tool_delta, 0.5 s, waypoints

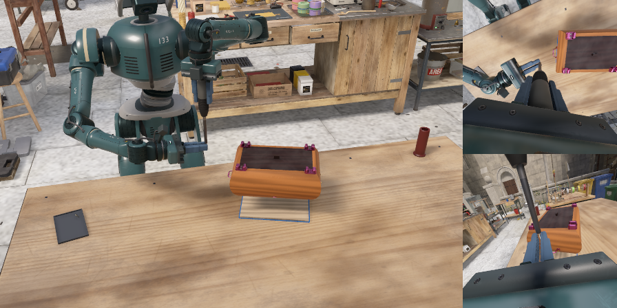R -109 756 1274, 96 8 27, 27 0 -96, 5. L -101 589 1276, 0 100 0, 93 0 -37, 32. Base. Camera 994, -1 53 85, 100 3 0

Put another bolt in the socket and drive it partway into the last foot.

R499499481500499503504 L500500498500500500468 B500500500
